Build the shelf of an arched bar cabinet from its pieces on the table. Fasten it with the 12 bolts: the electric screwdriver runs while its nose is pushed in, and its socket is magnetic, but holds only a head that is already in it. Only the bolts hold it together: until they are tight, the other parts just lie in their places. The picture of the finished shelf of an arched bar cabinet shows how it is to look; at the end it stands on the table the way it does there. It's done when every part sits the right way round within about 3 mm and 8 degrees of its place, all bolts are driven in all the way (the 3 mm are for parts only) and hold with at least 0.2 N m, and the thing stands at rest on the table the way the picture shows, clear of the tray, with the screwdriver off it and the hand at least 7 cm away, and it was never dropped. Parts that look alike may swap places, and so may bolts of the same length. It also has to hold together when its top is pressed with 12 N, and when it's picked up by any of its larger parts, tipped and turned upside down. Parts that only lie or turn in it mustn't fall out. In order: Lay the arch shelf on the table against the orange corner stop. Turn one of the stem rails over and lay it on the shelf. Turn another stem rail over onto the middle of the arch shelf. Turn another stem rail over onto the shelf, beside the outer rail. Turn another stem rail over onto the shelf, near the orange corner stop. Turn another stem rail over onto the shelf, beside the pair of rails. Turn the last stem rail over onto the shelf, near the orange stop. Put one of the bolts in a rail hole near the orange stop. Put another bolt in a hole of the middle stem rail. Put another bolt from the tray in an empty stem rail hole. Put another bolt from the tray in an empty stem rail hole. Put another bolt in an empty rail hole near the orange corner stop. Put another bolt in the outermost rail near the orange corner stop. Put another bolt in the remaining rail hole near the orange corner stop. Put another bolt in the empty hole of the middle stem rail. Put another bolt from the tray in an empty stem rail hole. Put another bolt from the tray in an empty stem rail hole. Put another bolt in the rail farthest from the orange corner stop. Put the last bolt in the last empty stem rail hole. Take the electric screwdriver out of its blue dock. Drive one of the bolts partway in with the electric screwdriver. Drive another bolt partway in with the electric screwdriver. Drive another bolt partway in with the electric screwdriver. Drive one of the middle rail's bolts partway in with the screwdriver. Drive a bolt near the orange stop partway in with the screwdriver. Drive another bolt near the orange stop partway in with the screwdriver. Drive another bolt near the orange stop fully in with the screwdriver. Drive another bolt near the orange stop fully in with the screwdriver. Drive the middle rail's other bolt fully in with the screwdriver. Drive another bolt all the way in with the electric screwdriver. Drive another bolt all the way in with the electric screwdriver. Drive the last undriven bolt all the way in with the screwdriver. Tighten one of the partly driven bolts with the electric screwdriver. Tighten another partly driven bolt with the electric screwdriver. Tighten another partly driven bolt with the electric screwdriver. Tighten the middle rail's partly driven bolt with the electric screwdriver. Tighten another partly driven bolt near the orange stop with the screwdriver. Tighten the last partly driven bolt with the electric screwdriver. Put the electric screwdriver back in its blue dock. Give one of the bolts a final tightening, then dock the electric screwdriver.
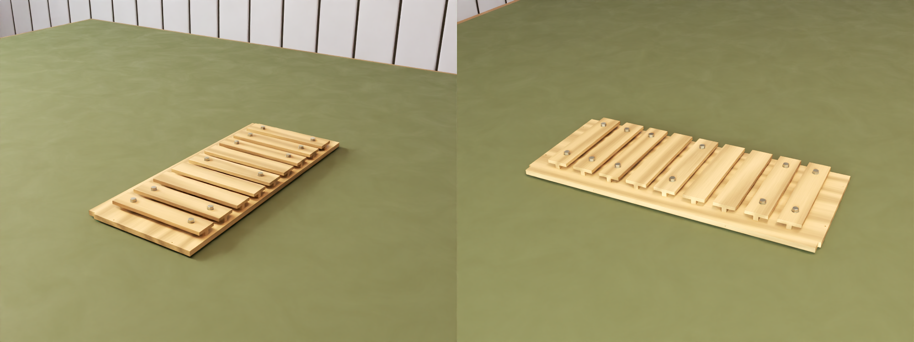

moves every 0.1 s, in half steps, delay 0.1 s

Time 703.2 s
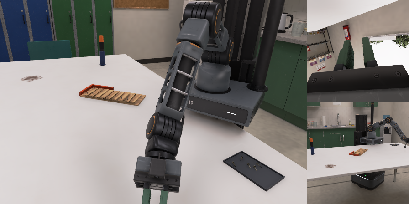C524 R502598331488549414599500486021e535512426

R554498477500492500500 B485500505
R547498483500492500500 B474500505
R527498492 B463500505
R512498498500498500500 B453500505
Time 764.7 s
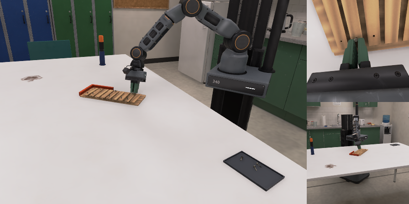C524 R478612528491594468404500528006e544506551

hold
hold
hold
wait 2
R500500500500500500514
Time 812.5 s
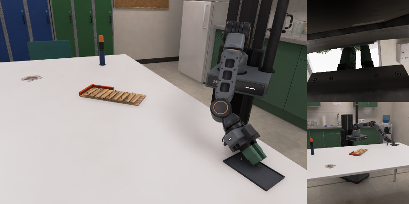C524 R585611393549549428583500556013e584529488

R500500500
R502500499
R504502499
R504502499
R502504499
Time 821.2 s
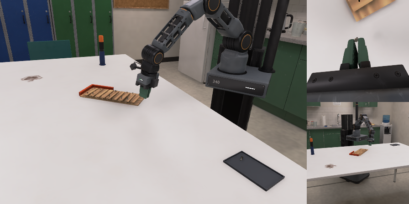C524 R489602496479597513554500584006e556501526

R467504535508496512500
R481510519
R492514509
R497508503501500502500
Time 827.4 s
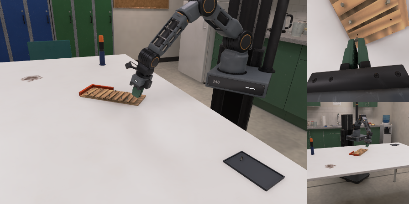C524 R483606503471594517552501585006e553504527

R500512500
R500512500
R500512500
R500510500
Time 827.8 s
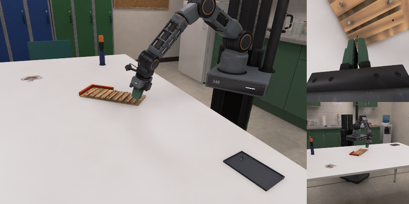C524 R483608503471594517552501585006e552505526

R500510500
R500508500
R498506501
R498504501
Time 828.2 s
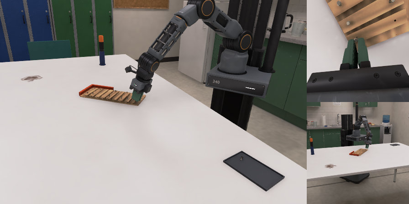C524 R483610503471594517552501585006e552507526

R500504500
R500504500
R500504500
R500504500
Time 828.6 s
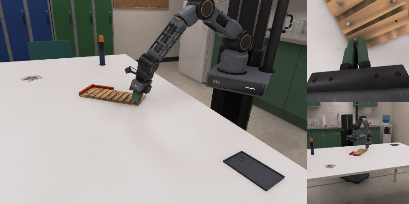C524 R482611503471594517552501585006e552507526

R500500500
hold
hold
hold
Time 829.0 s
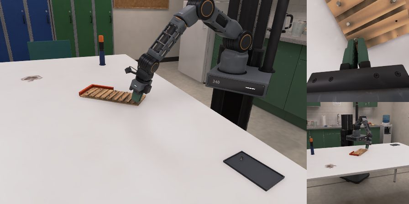C524 R482611503471594517552501585006e552507526

hold
hold
hold
hold
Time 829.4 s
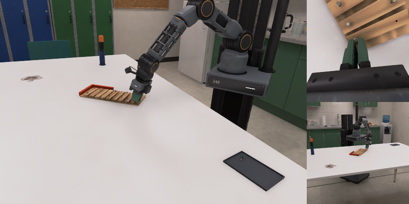C524 R482611503471594517552501585006e552507526

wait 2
R502500499
R502502499
R502502501
hold
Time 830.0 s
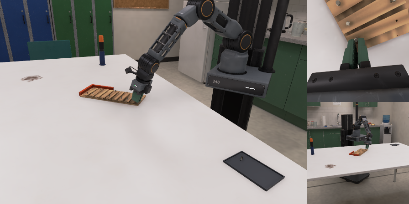C524 R483611503471594517552501585006e552507526

R499500502
R496500501
hold
R498500499
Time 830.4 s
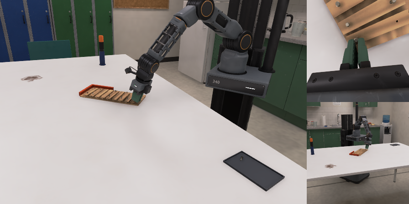C524 R482611503471594517552501585006e551507526

R499500496
hold
R503500497
R504500499
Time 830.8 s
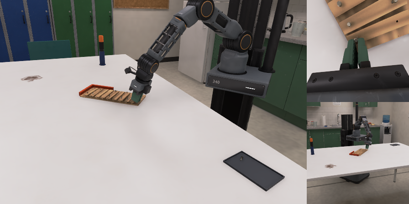C524 R482611503471594517552501585006e551507526

R504500501
hold
R501500502
R499500502
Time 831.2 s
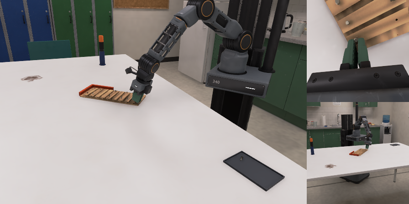C524 R483611503471594517552501585006e552507526

hold
R498500501
R499504498
R499506498
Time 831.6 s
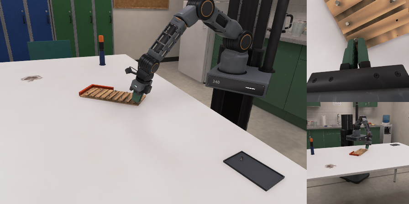C524 R483612503471594517552501585006e551507526

hold
hold
hold
hold
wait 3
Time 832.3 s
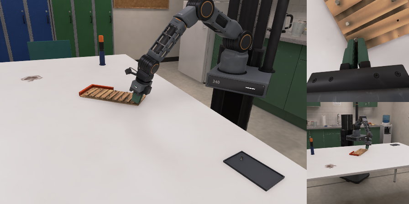C524 R483612503471594517552501585006e551508526

hold
hold
hold
R500500500500500500515
R502500499500500500505
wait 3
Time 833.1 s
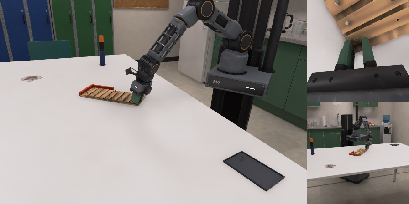C524 R483612503471594517552501585021e551508526

hold
hold
hold
hold
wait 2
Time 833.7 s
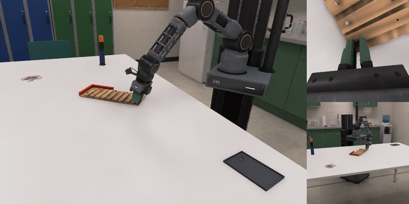C524 R483612503471594517552501585011e551508526

hold
hold
R500496500
R500492500
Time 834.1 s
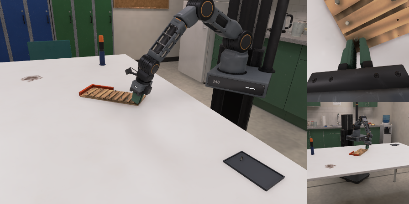C524 R483612503471594517552501585011e552507526

R500484500
R500476500
R500476500
R500484500
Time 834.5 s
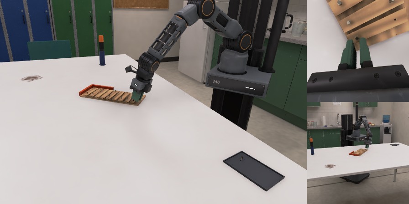C524 R483608503471594517552501585011e553505527

R503490495502496499500
R508494491504490501500
R521494485511478501500
R531494478515466500500
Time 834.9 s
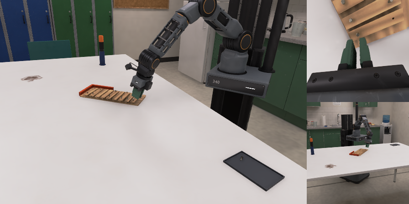C524 R484606502470594517547499588011e555503525

R540490467519454500500
R545488461523446501510
R548488460526444503500
R546488461526444503500
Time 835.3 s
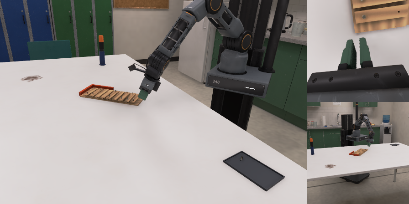C524 R493604494463591520513484598011e561499521

R546490461526442503500
R544490459526442503500
R544492459526444503500
R544494459526446503500
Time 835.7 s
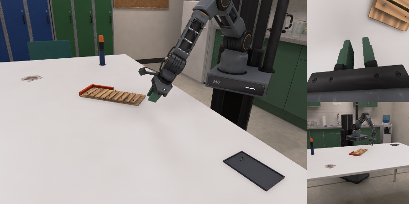C524 R503602486452586519472465589021e569496516

R542498460528446504500
R541498458529444506500
R541498456529444506500
R540498454529446506500
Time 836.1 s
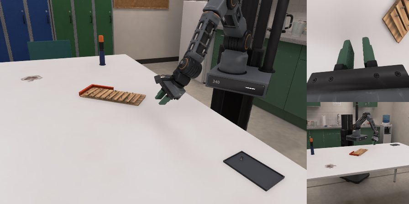C524 R513601477442580514441447561021e575495512

R540498454529446506500
R540498454528446508500
R538498453528446510500
R537500451530446510500
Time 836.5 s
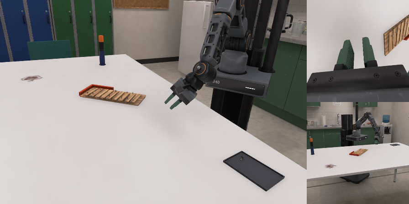C524 R521600467433574505428434520021e581495507

R539498448530446510500
R540498448531446511500
R540496448529448512500
R539496444529448514500
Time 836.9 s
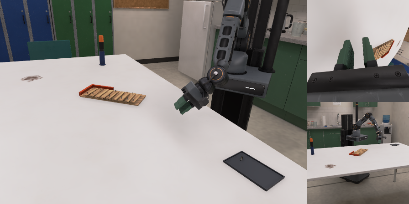C524 R530600455428569493435429474021e587497503

R539496444530448516500
R541498443530448516500
R543500443528448516500
R543500443529448518500
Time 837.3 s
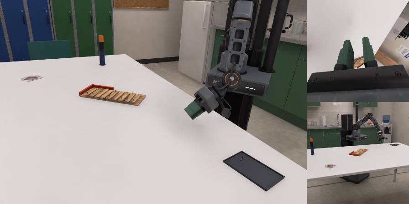C524 R539599443425563479461433437021e592499500

R545500442529448520500
R548500444527448521500
R547500442527448521500
R546502440526448523500
